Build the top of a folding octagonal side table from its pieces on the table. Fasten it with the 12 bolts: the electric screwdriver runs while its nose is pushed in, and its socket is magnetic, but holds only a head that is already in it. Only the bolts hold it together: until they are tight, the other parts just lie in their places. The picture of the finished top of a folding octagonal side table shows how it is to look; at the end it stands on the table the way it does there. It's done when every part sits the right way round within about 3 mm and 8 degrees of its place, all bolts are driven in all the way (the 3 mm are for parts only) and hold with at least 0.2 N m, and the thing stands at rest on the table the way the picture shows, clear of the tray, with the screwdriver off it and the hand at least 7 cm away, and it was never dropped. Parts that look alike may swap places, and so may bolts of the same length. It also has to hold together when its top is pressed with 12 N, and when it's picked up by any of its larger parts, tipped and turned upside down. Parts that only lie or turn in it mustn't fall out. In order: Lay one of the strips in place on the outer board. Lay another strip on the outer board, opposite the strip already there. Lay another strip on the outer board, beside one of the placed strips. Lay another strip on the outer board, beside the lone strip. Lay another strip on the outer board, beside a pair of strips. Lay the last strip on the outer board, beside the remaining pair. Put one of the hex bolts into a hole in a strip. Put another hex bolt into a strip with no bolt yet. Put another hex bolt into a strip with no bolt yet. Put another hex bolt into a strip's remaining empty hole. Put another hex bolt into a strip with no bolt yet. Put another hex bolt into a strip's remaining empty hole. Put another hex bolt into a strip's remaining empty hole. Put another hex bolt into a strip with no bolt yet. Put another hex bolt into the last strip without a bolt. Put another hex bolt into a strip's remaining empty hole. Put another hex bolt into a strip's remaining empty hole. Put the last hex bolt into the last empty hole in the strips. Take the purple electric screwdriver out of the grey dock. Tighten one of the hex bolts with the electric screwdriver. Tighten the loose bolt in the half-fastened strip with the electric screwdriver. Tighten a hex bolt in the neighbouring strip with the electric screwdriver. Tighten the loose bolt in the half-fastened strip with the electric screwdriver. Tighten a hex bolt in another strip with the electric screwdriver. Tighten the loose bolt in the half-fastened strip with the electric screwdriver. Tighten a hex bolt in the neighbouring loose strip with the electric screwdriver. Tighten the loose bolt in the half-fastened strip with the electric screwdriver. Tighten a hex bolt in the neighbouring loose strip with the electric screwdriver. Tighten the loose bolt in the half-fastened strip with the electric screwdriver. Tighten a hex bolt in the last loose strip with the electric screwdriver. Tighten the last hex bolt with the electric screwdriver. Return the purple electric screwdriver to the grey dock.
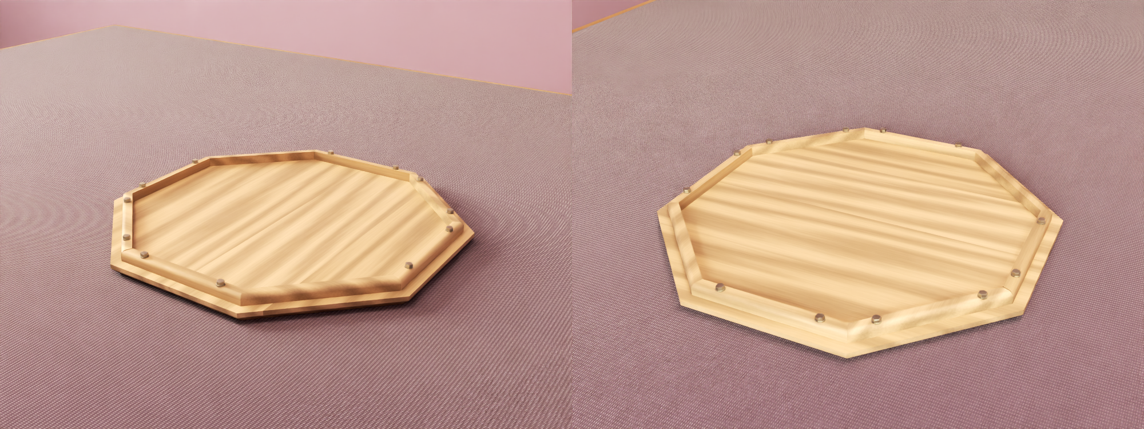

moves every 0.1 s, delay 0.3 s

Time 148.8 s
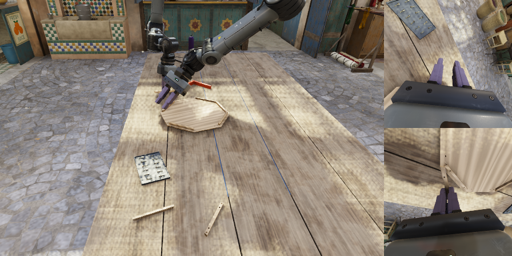C532 R472629539490599487556495418008e451572627 L472610471442573465424466555026e572517464

R528514513504509495500 L517504493504493491500
R516508506503505497500 L509502495503496495500
R507504503 L504501498502498498500
R504502502 L502501499501499499500
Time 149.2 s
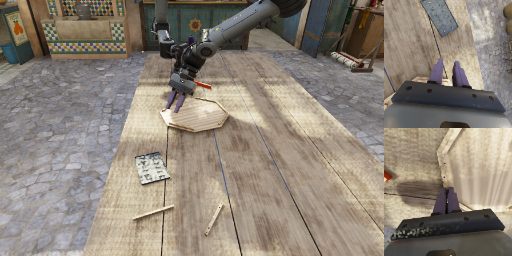C532 R489638548498600498538499408008e459573628 L482612466461585464412477541026e573514464

R501501500500500500500
hold
hold
hold
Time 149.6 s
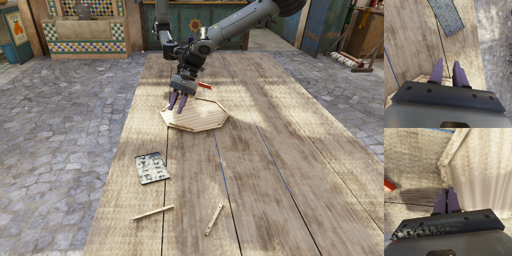C532 R493639549500600500536500407008e460573628 L484613466465587465410479538026e572514463

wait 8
R500501501
R500502501
R499504501
R499505501
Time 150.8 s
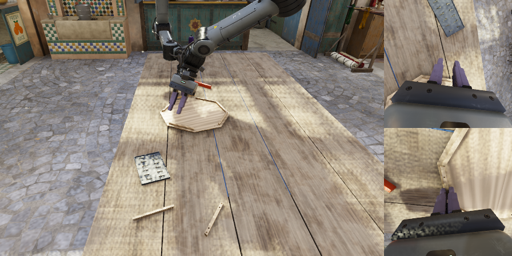C532 R493639549500600500536500407008e461573628 L483613466465587465410479538026e572514463

R499505501
R500505500
R501503499
R501502498
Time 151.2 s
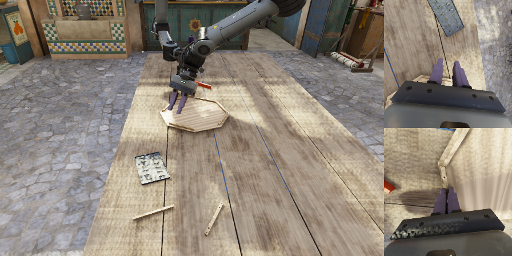C532 R492641550500600500536500407008e459573628 L483613465465587465410479538026e572514463

R501501498
R501501498
R501502499
R501502500
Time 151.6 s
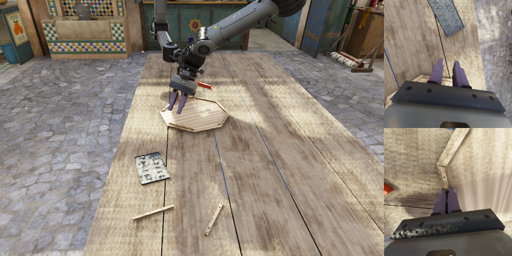C532 R492642549500600500536500407008e458573627 L484613466465587465410479538026e572514463

R500503500
R500503500
R500503500
R500504500
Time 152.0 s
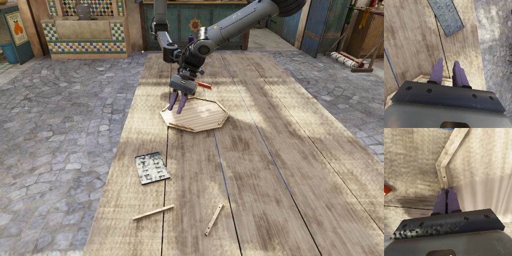C532 R493643549500600500536500407008e457573626 L483613465465587465410479538026e572514463

R501505500
R500500500
hold
hold
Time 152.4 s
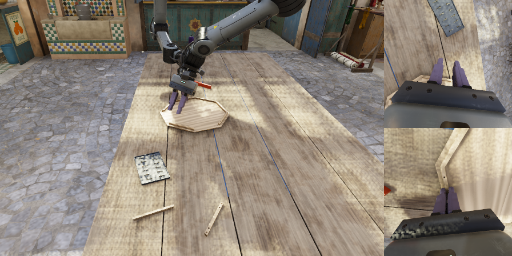C532 R493644549500600500536500407008e457573626 L483613466465587465410479538026e572514463

hold
hold
hold
hold
hold
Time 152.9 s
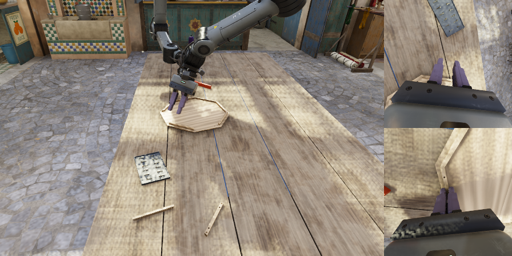C532 R493644549500600500536500407008e457573626 L484613465465587465410479538026e572514463

hold
hold
hold
R500500500500499500518
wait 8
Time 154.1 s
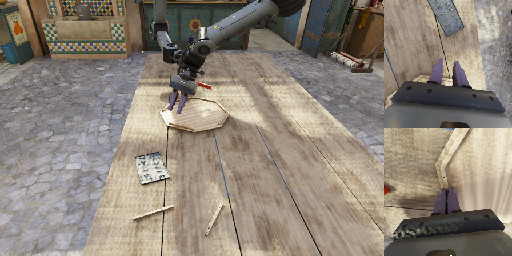C532 R493644549500600500536500407013e457573626 L484613465465587465410479538026e572514463

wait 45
R501497500
R501492499
R496487499
R489482500499498501500
R477482501499495503500
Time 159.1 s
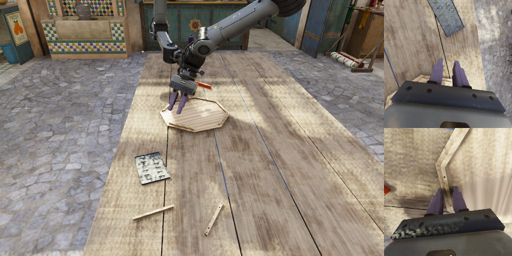C532 R493643549500600500536500407026e457573626 L483613465465587465410479538026e572514463

R463485501499493505500
R453487500498491506500
R448489499497490507500
R447491498497490508500
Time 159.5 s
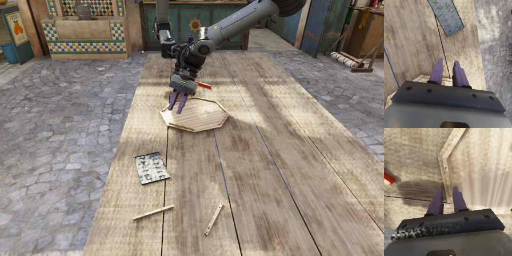C532 R488636549498600499540500408026e461573630 L484613466465587465410479538026e572514463

R447492498498490508500
R446492498498489507500
R447491499498489507500e480496503
R447490499498490507500
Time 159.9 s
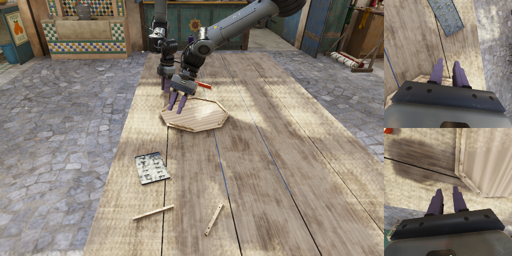C532 R465631548488599494553501415026e456572635 L483613466465587465410479538026e572514463

R447489498497490507500
R446489498497490507500
R445489498498490508500
R446490498498489507500e445475506
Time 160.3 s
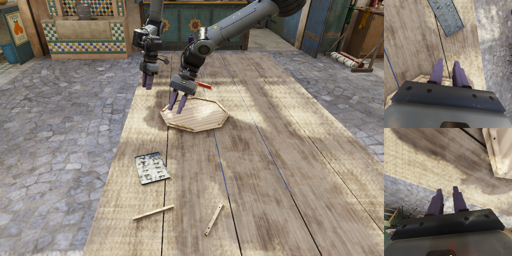C532 R441627547479597488566505425026e447570636 L484613466465587465410479538026e572514463

R446491498498489507500
R445491499497490507500
R448490499497490507500
R451490499497490506500
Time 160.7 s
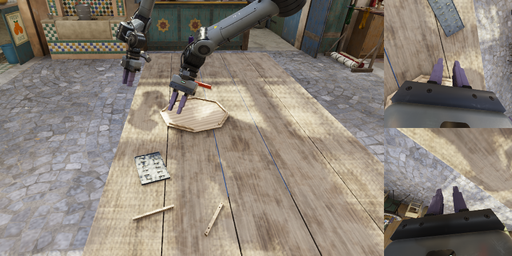C532 R417622546471594480577510436026e426562639 L484613465465587465410479538026e572514463

R454492497497490506500
R463494498498492505500
R476495499499495504500
R488497499
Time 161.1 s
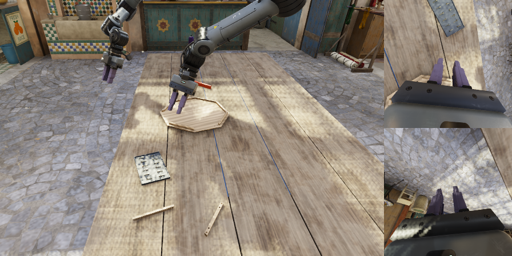C532 R393618545465589472584516449026e407547645 L483613466465587465410479538026e572514463

R495499499
hold
hold
R500500500500499500500
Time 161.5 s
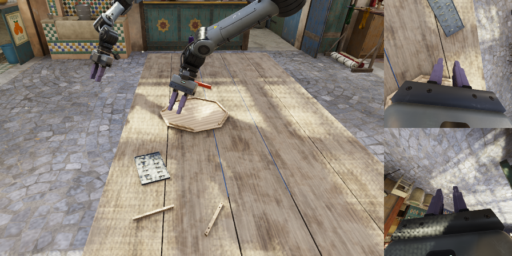C532 R381616545463587467587521456026e403541647 L483613466465587465410479538026e572514463

hold
hold
hold
Re497497500
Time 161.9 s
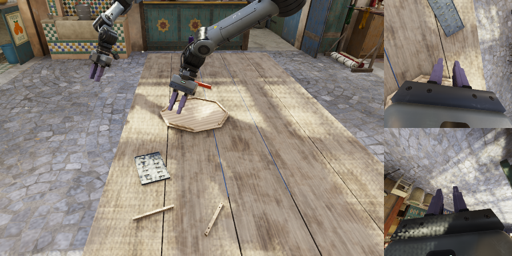C532 R381616545463587467587521456026e403541647 L484613465465587465410479538026e572514463

Re490489497
Re484482495
Re483480493
Re484481493
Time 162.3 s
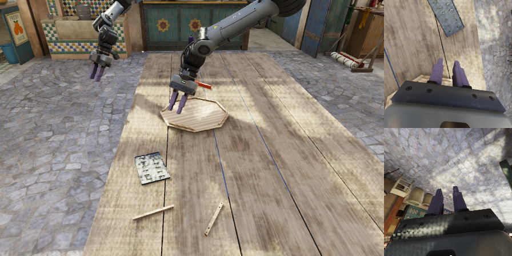C532 R381616545463587467587521456026e402540647 L484613466465587465410479538026e572514463

Re485482492
Re486482492
Re488483491
Re489483491
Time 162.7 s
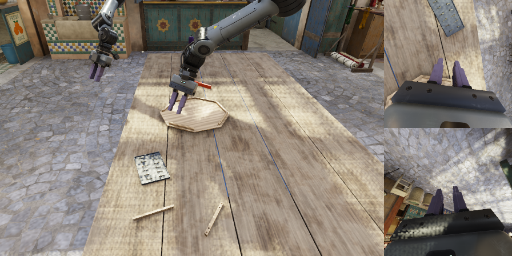C532 R381616544463587467587521456026e395532644 L484613466465587465410479538026e572514463

Re489484490
Re490484490
R500500500500500500500e491485490
Re491485490
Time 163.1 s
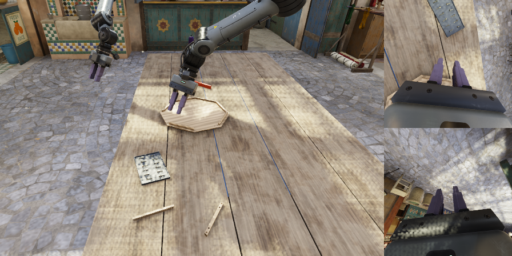C532 R381615544463587467587521456026e390524640 L484613465465587465410479538026e572514463

Re492485489
Re493484488
Re493484487
Re493484487
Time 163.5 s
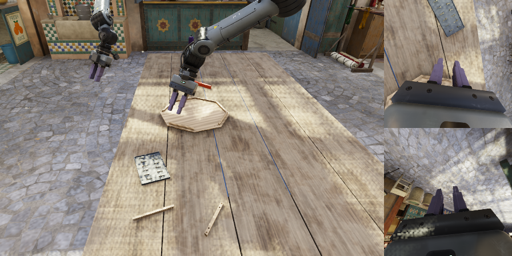C532 R381616544463587467587521456026e386518635 L484613466465587465410479538026e572514463

Re494484486
Re494484485
Re495483483
Re496485486
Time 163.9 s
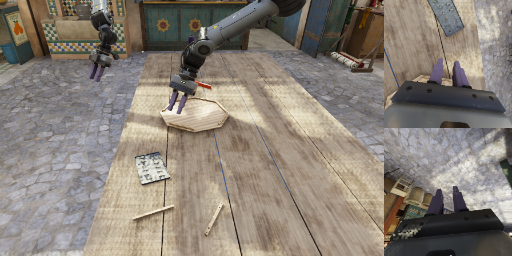C532 R381616544463587467587521456026e382511629 L484613466465587465410479538026e572514463

R500499500
hold
hold
hold
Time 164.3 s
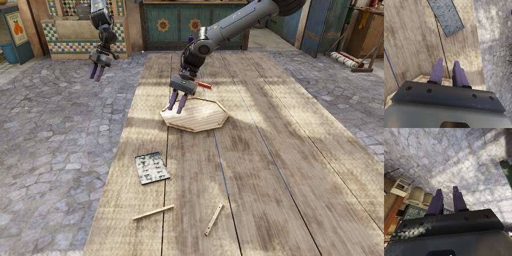C532 R381615544463587467587521456026e380504623 L483613465465587465410479538026e572514464

hold
hold
B503497496
B511489486
B522478472
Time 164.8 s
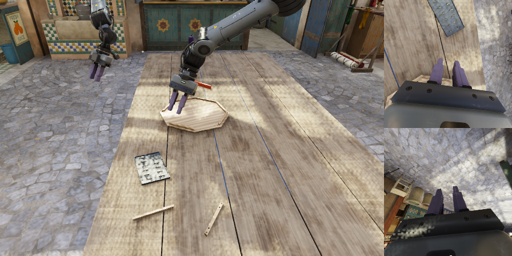C532 R381615544463587467587521456026e380503622 L484613466465587465410479538026e572514464

B531469461
B535464455
B535464455
R501501501 B530468461
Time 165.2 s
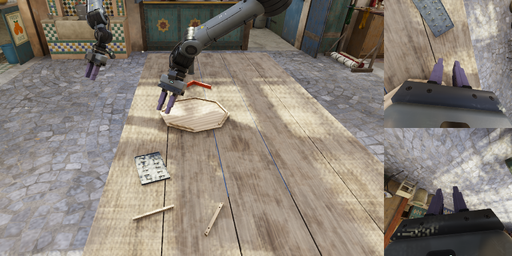C532 R370616552461587469585521451026e375503628 L468613467463587467412479543026e560514460

B522477472
B511489486
B506495492
B514492485
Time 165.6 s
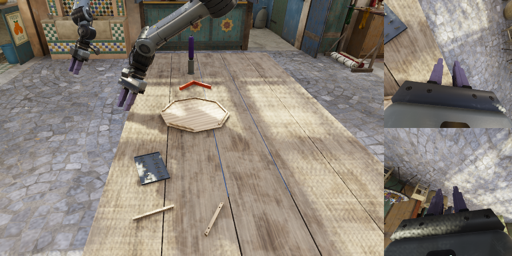C532 R344615570457587474578521441026e360503645 L430613473458587472419479554026e520514454

B527483471
B538474460
B543470455
B542471456
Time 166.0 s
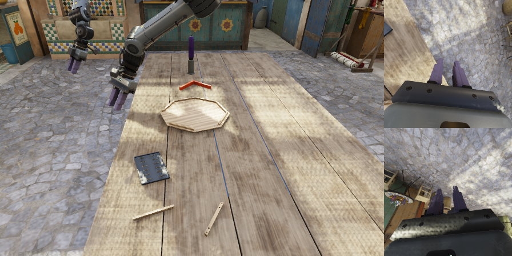C532 R339616575457587476575520437026e356503650 L420613475458587474421479558026e507514453

B535476463
B524484474
B511493488
B508497491
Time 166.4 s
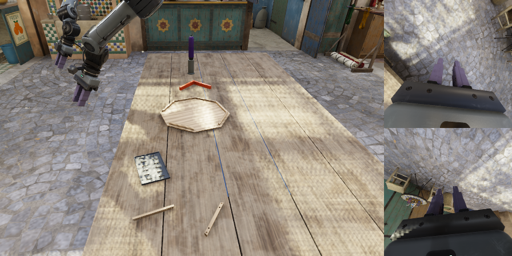C532 R314615594453587482566521428026e344503665 L381613483454587480430479568026e468514450

B518493482
B533487467
B544481457
B548479454
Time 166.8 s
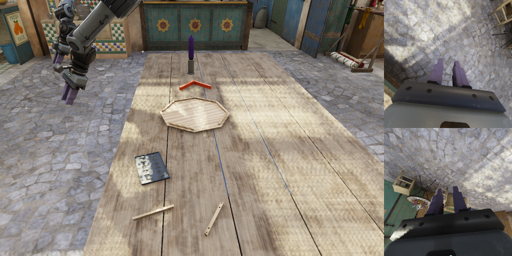C532 R309616601453587485562520424026e339503672 L371613487454587482433479571026e451514450

B545481457
B535485465
B522491478
hold
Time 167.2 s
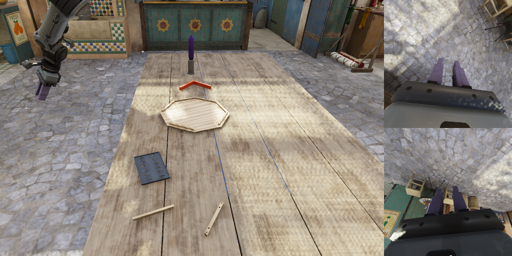C532 R290615618451587491552521417026e331503683 L336613497451587488443479579026e416514449

hold
hold
hold
hold
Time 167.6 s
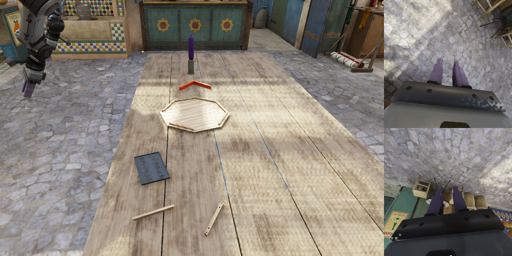C532 R283615626450587494547521414026e327503691 L322613503451587491447479582026e394514451

hold
hold
hold
hold
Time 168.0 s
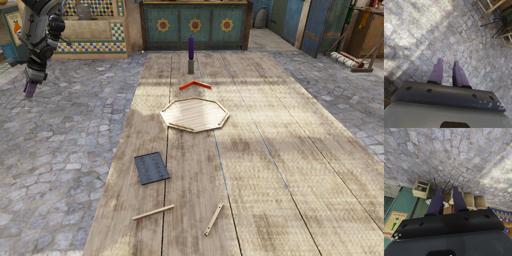C532 R284615626450587494547521414026e327503691 L324613503451587491447479582026e395514451

hold
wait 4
R500499500e501503503 L500499500e501504498
hold
Re502506504 Le501506498
